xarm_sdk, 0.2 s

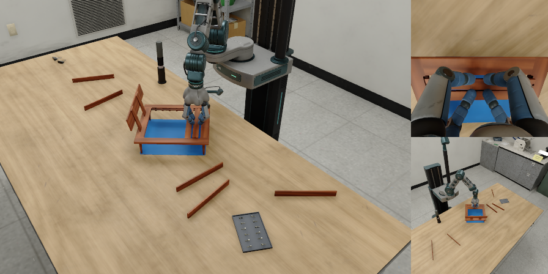R 497 220 851, 2 2 -100, 99 10 3, 27, tips 0 -24 154, 24 0 154, 0 22 155, -22 0 154. Base. Camera 1265 1261 1746, -49 -63 -61, -79 62 0
arm.set_servo_cartesian([497.0, 219.8, 850.5, 178.5, -1.1, 95.8])
arm.set_gripper_position(145)
arm.move_thumb(0.0, -24.1, 154.1)
arm.move_index(23.6, 0.0, 154.3)
arm.move_middle(0.0, 22.3, 154.6)
arm.move_ring(-21.9, 0.0, 153.9)
base.move(0.0, 0.0, 0.0)

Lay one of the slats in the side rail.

arm.set_servo_cartesian([495.7, 218.2, 849.4, 178.5, -1.1, 95.8])
arm.set_gripper_position(67)
arm.move_thumb(0.0, -22.0, 154.0)
arm.move_index(16.8, 0.0, 151.8)
arm.move_middle(0.0, 16.6, 151.6)
arm.move_ring(-16.4, 0.0, 151.3)
